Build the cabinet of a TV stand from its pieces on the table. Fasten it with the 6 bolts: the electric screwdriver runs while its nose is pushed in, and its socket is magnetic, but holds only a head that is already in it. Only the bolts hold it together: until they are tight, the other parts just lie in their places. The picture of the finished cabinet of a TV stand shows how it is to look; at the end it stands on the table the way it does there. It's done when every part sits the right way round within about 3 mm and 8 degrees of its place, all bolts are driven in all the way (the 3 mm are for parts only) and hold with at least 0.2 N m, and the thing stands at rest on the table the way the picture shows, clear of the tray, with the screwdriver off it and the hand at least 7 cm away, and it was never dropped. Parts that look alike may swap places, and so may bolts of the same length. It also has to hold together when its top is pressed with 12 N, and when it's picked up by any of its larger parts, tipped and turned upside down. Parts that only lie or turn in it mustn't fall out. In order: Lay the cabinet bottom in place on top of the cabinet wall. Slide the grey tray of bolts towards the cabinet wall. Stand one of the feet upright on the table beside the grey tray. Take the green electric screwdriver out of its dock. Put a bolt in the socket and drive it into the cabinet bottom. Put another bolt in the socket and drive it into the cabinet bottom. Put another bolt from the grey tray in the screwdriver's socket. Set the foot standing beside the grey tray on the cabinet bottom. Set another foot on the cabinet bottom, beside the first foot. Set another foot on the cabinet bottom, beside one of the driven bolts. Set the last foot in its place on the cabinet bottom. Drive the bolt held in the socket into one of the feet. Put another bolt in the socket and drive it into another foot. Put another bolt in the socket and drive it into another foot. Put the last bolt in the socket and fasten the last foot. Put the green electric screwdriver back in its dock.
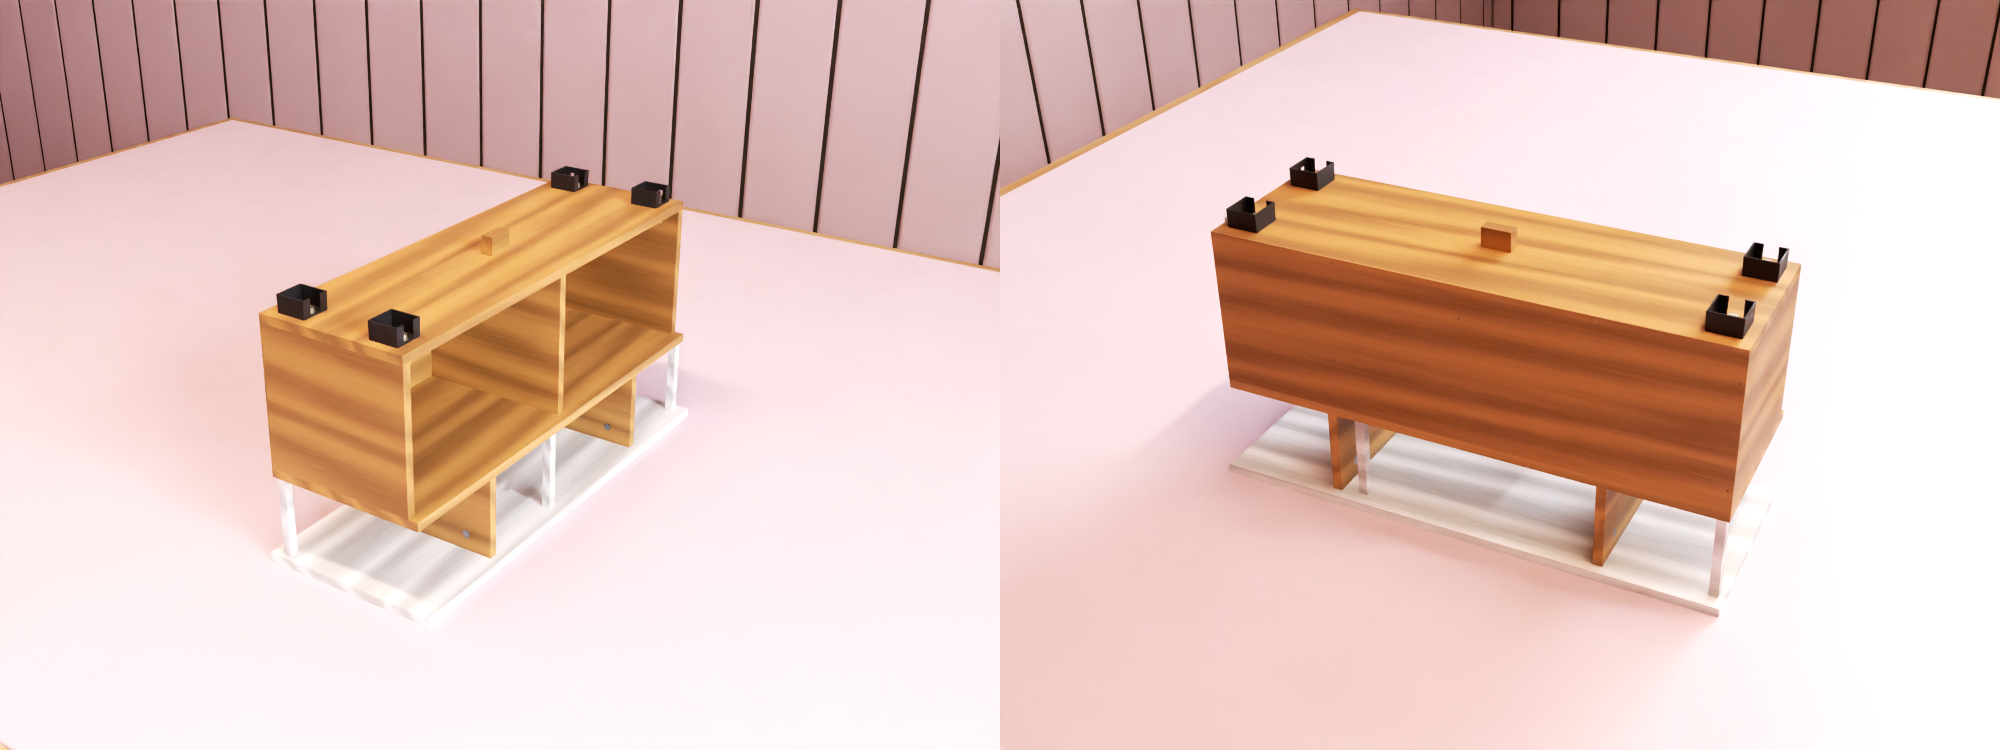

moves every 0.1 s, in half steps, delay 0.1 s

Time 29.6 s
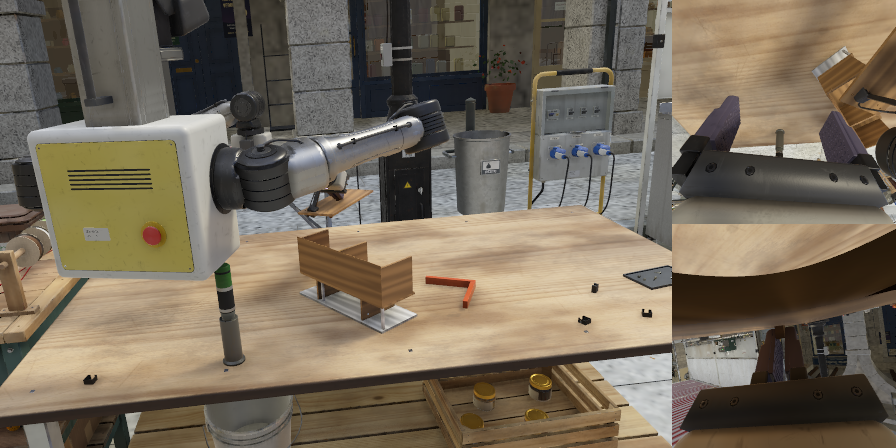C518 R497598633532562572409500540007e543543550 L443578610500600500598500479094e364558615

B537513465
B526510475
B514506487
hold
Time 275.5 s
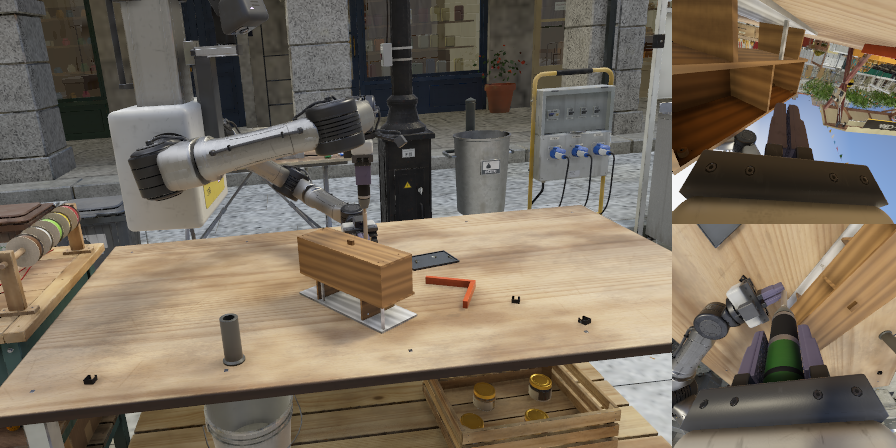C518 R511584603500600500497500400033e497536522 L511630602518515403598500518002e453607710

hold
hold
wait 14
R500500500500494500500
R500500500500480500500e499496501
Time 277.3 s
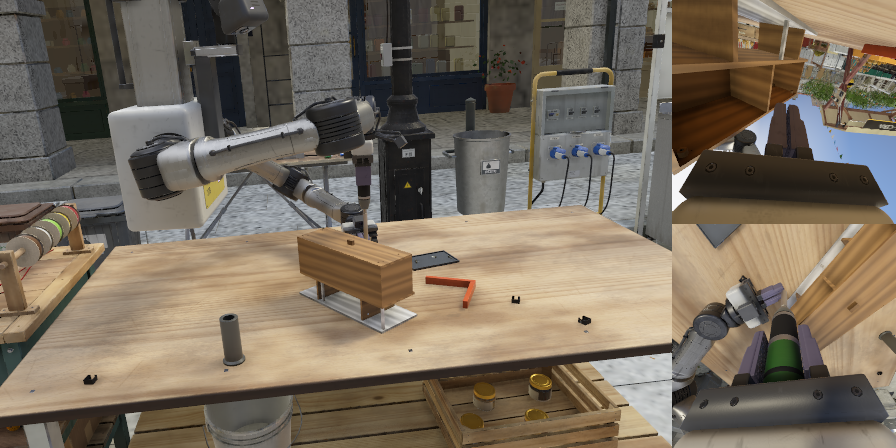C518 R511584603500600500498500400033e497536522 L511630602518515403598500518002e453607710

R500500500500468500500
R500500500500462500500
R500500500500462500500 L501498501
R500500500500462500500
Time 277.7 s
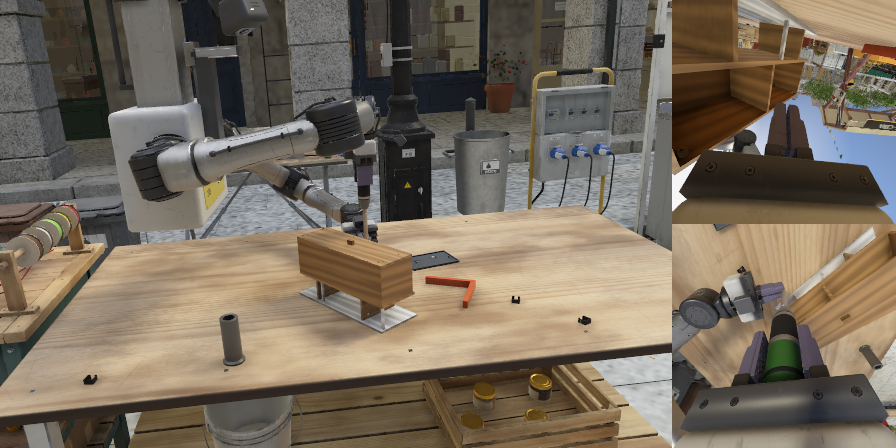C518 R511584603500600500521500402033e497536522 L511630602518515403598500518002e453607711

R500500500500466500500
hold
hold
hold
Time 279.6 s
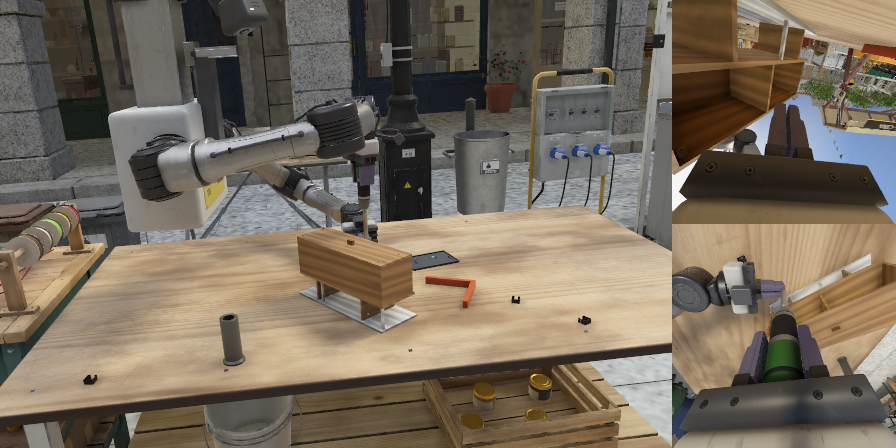C518 R511584603501600500541500409033e497538522 L511630602518515403598500518002e453607710

R501500501500462500500
R501500501499462501500e500498503
R500498500500462500500
R500498500500468500500
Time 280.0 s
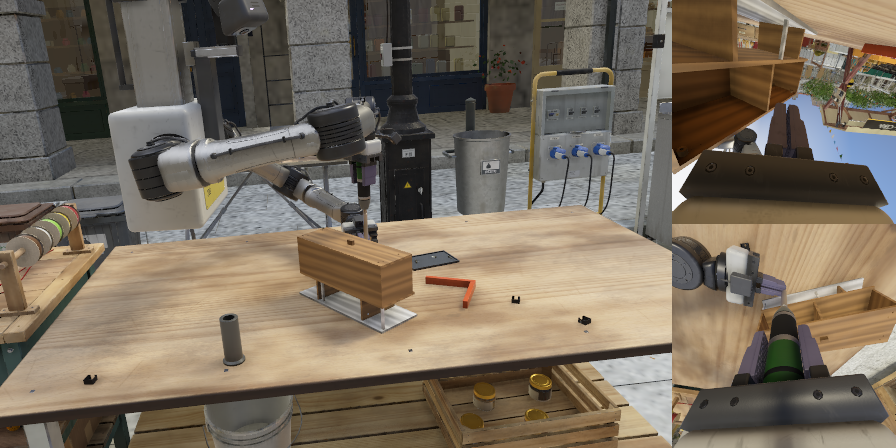C518 R511585603500600500564500423033e497539523 L511630603518515403598500518002e453607711

R500498500500482500500
hold
hold
hold
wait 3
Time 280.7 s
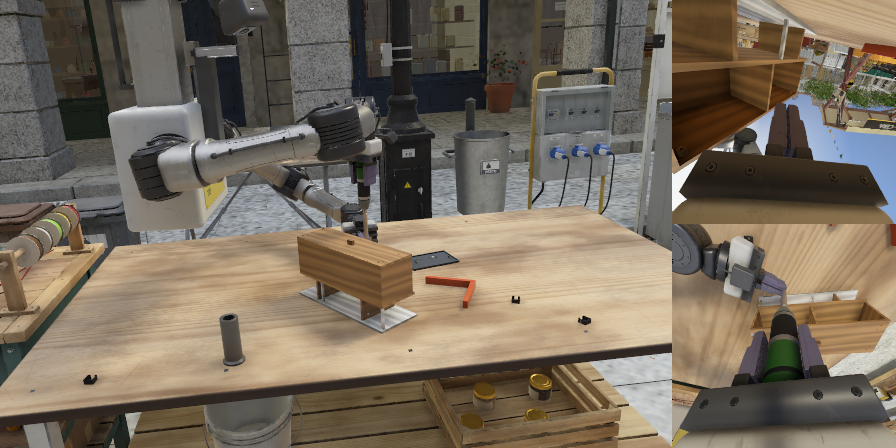C518 R511585603500600500572500431033e497539523 L512630603518515403598500518001e453607710

hold
hold
hold
hold
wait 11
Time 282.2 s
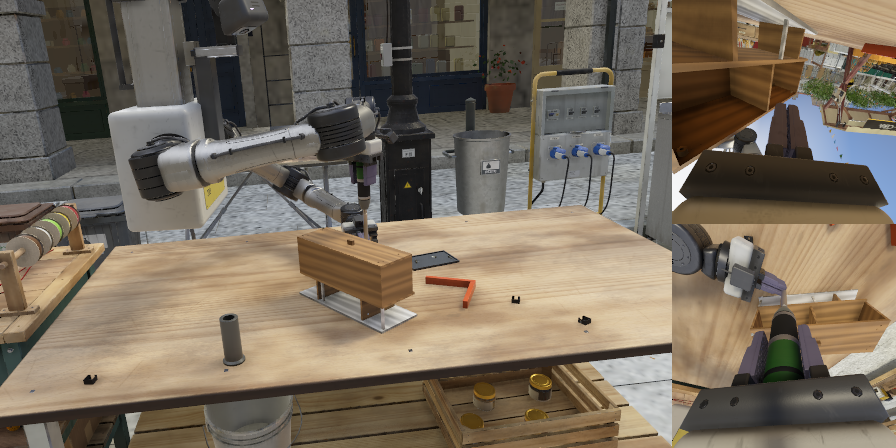C518 R511585603500600500572500431033e497539523 L511630603518515403598500518001e453607710

hold
hold
hold
hold
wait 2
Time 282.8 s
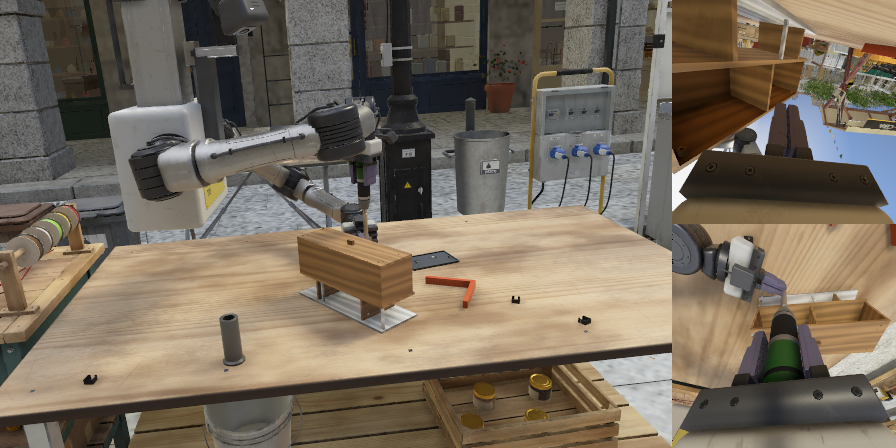C518 R511585603500600500572500431033e497539523 L511630603518515403598500518001e453607710

hold
hold
hold
hold
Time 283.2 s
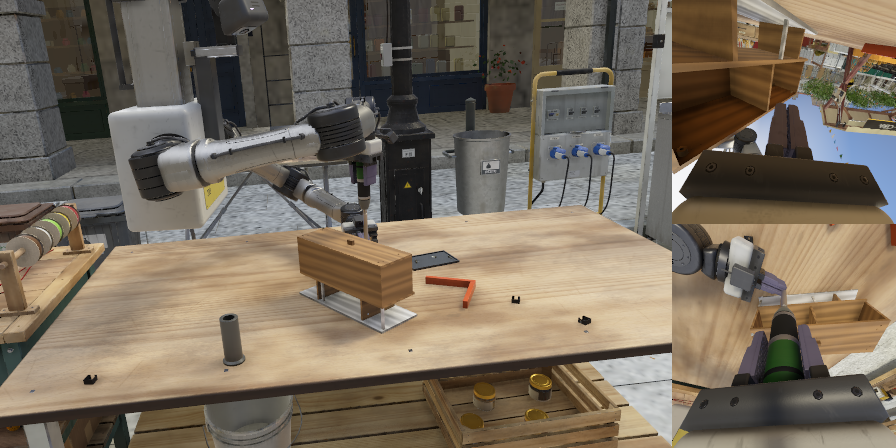C518 R511585603500600500572500431033e497539523 L511630603518515403598500518001e453607710

hold
hold
hold
hold
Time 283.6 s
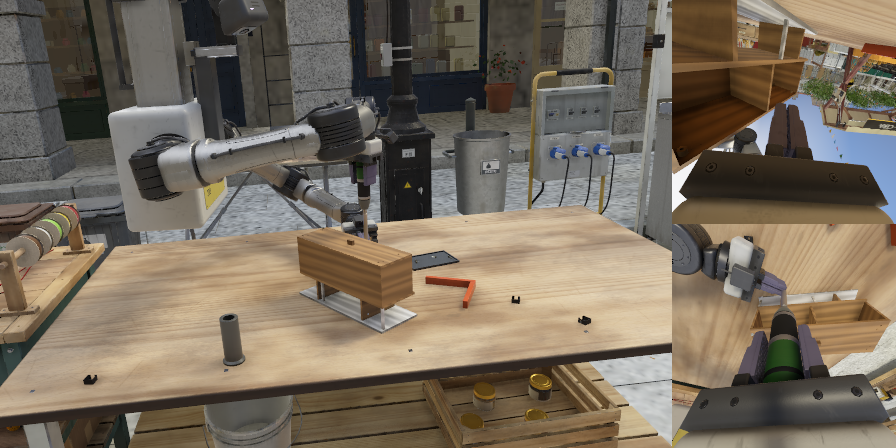C518 R511585603500600500572500431033e497539523 L511630603518515403598500518001e453607710

hold
hold
hold
hold
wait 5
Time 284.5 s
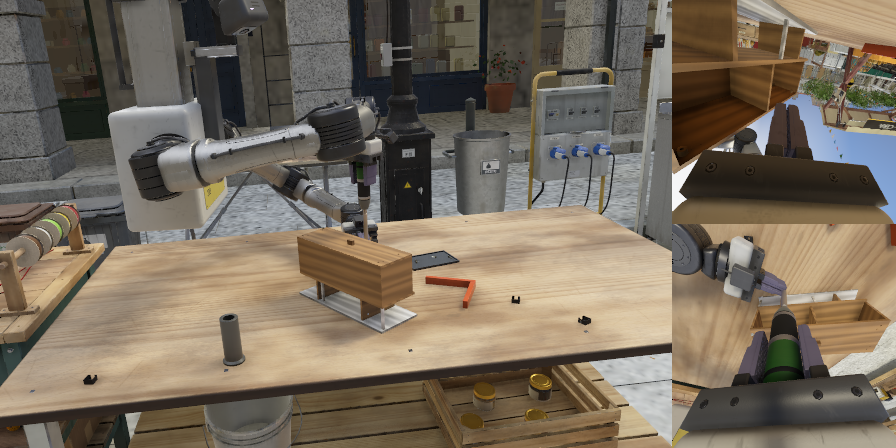C518 R511585603500600500572500431033e497539523 L511630603518515403598500518001e453607710

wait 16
L500500500500500500514
L500500500500500500509
hold
hold
hold
hold
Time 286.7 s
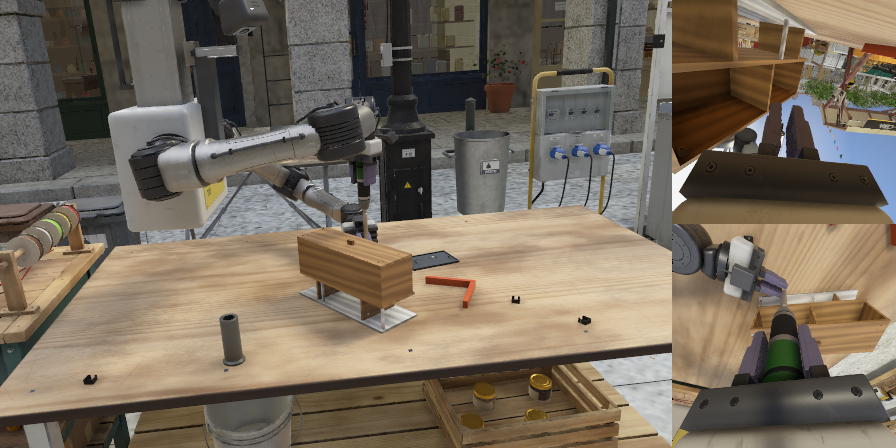C518 R511585603500600500572500431033e497539523 L511630603518515403598500518010e453607710

hold
R500488500 L500500508
R500472500 L498496523
R492448500 L498494545506502500500
R479428502 L503492566516506501500
R456420500 L519496573534514502500e518426536
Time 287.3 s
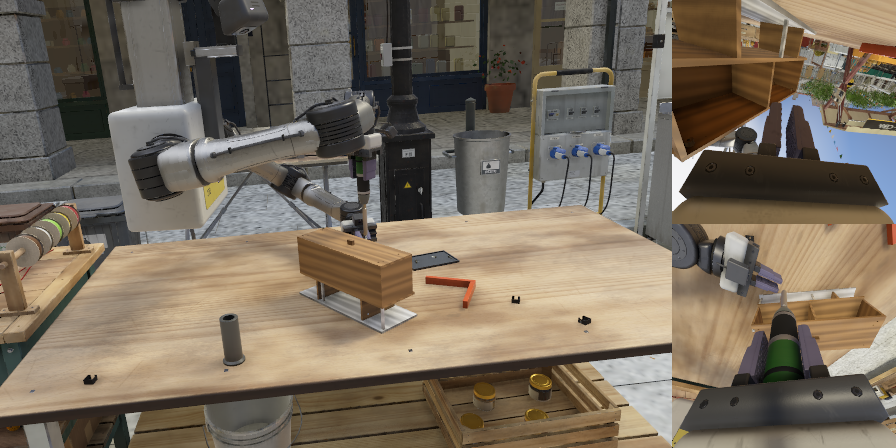C518 R511579603500600500572500431033e497536522 L511629607517516403598500517010e451605713

R431426497 L543500568557522504500e547420515
R412440491 L561506558571528504500
R402452484500502500500e485456483 L568512548579528501500
R396464478 L567514542581530497500
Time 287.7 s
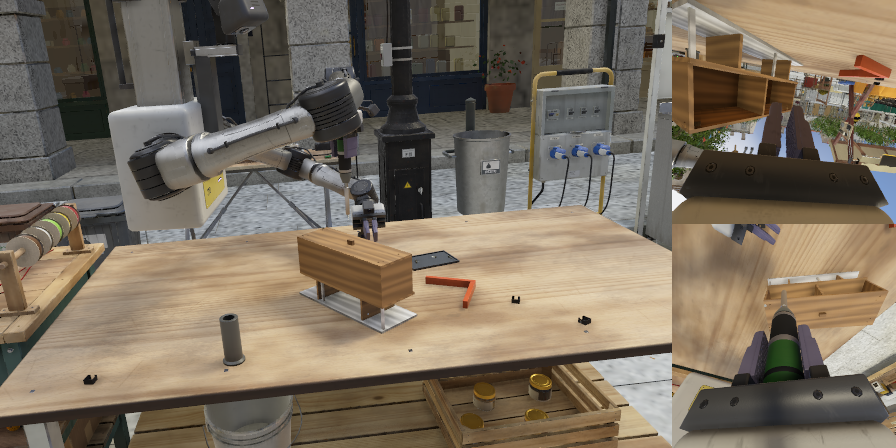C518 R498565602501600500572500431033e494527521 L518630621503549413600499503010e458590717

R393476473 L569514538580530491500
R405500470499502501500 L570518537579530487500
R420524471 L571518535579530484500
R449544478 L571524535577528480500
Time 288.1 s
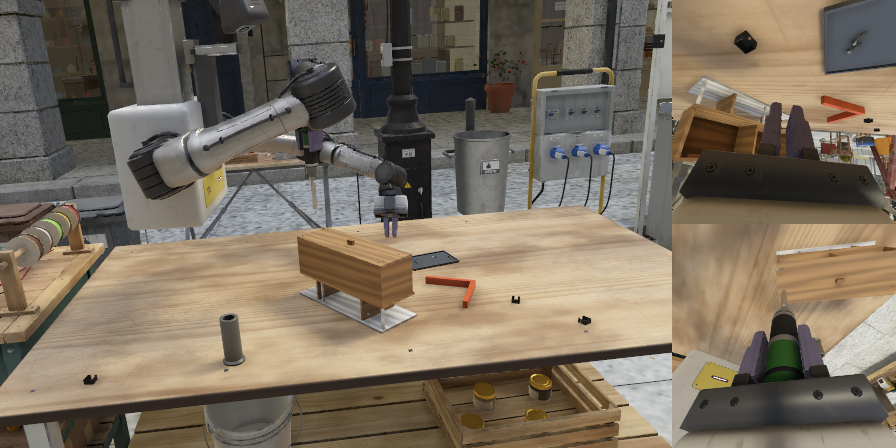C518 R477560597501600501572500430033e492521516 L532633631492588453598499482010e476576706

R476550491 L573528534576530476500
R493542499 L564542531569528474500
R497530500 L556558526559524476500
R499516499 L537564516539516482500e523514444
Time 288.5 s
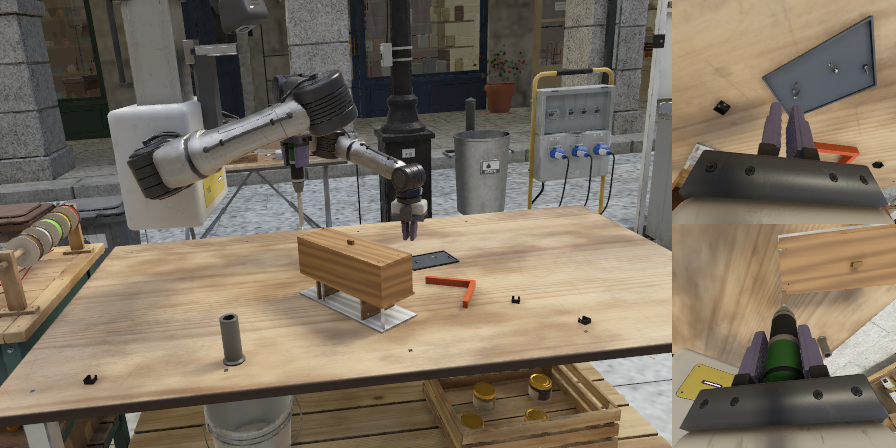C518 R470569594501600500571500430033e493524516 L546639638502600504592500462010e488570691

Re497498497 L517556505518508490500
L506536500
L500516500501502499500
hold
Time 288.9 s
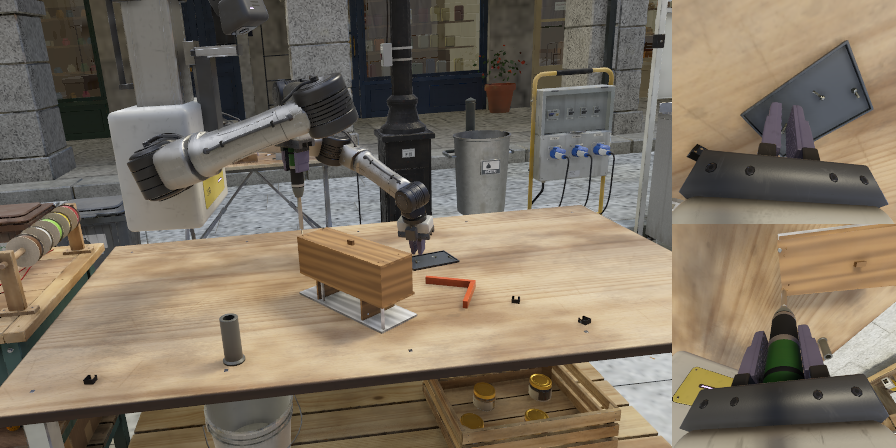C518 R469571594500600500571500430033e493525515 L551650641511597522590500456010e491574683

hold
hold
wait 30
R500500500 L500504500
R500502500 L499510501500498500500
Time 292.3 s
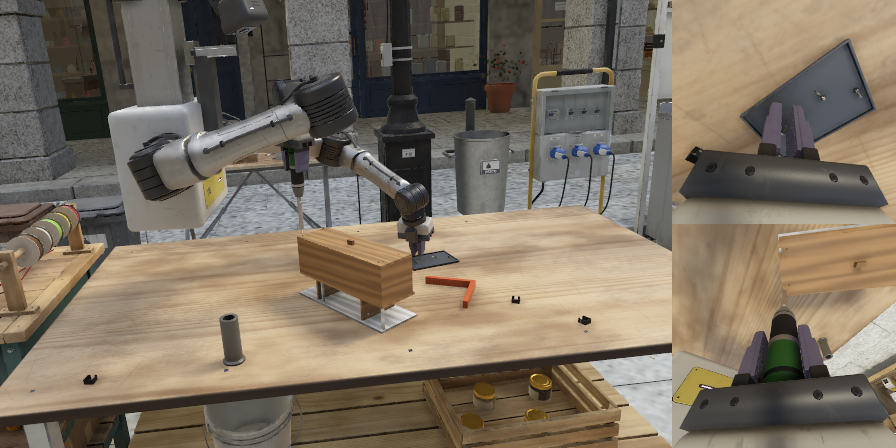C518 R470571594500600500571500430033e493525515 L551650641511597522589500455010e491574683

R499504501 L499514501500496500500
R499504501 L499516501
R500504500 L499516501
R500504500 L500514503
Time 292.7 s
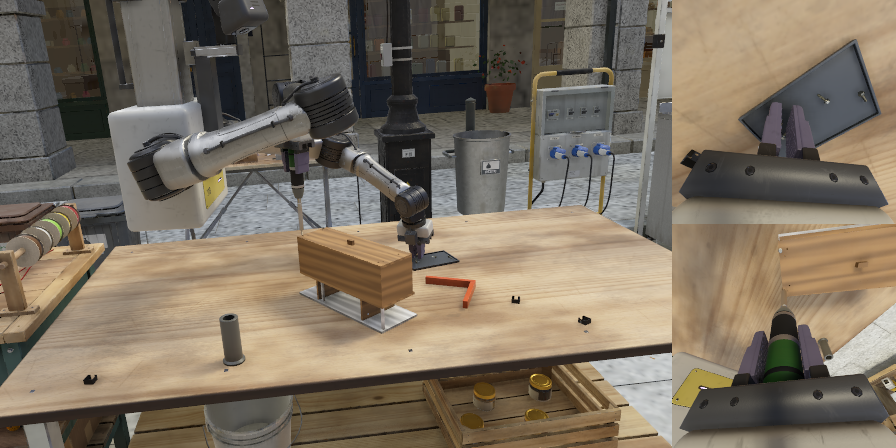C518 R469572594500600500571500430033e493526516 L551652641511597522590500456010e491575682

R500502500 L501510501
R500500500
hold
L500504500500500500490
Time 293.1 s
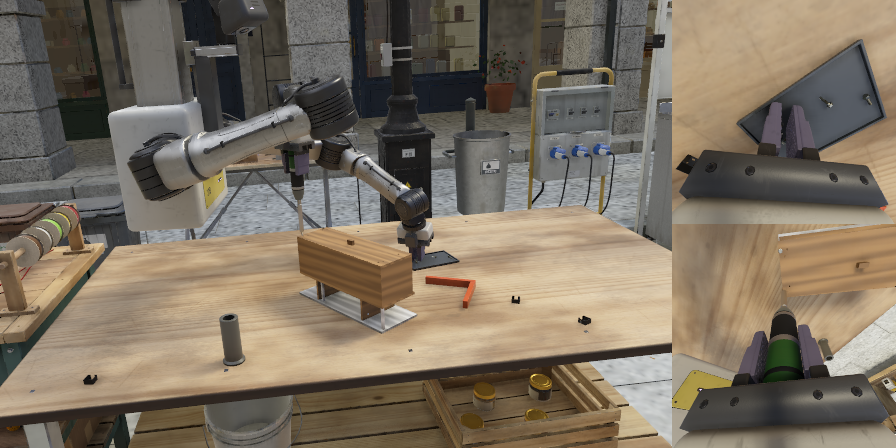C518 R469573594500600500571500430033e493526516 L551654641511597522590500456011e490576682

hold
hold
hold
hold
hold
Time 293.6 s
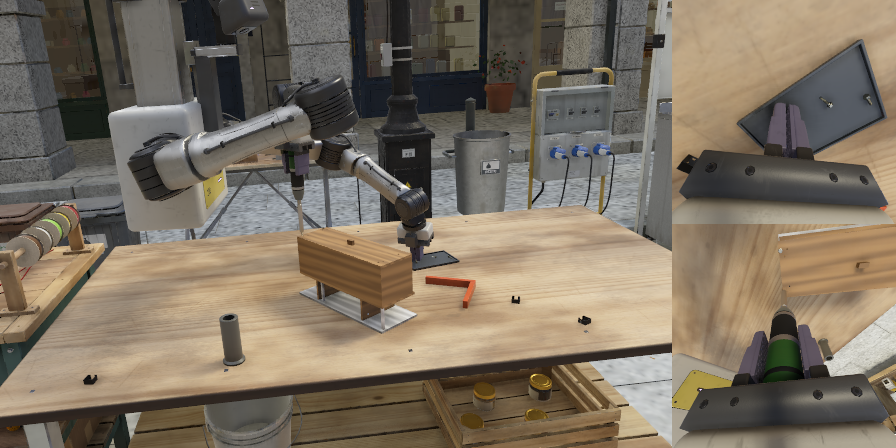C518 R469573594500600500571500430033e493526516 L551654641511597522590500456002e490576682

hold
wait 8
R500502500 L503496497
R500506500 L507486493
R499506499 L521484481
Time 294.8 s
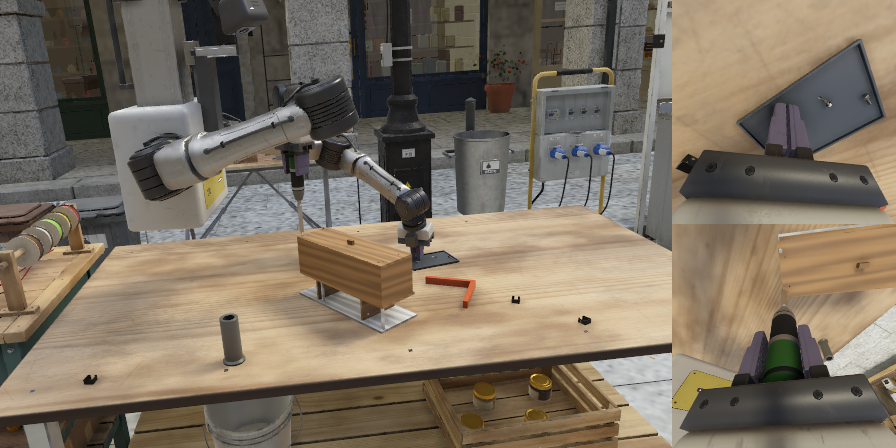C518 R469574594500600500571500430033e493526516 L551654641511597522590500456002e491576682

L533492474500502500500
L532504472
R500500500 L522510477500502500500
L511512488
